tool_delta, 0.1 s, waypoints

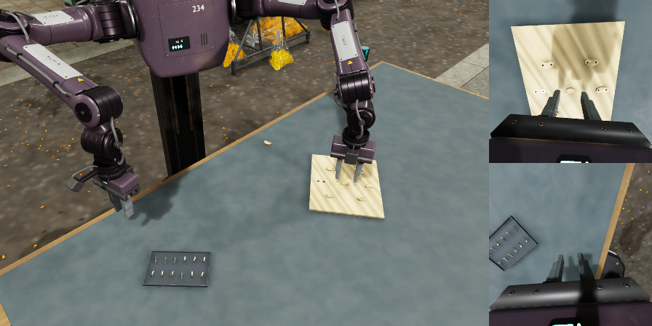R -301 685 657, 1 100 0, -82 1 57, 26. L 289 731 829, 0 100 0, 96 0 -29, 40. Base. Camera 772, 0 64 77, 100 1 0

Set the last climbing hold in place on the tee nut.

R500500501 L500500486500501499500 B500500500
